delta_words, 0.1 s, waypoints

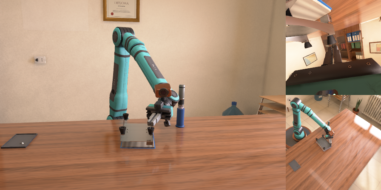R 40 310 924, -40 24 -88, 91 -2 -42, 6. Base. Camera 418, 0 21 98, 100 -2 0

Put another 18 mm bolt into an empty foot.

R down 5 away 1 tipaway 0 close 6 B500501500
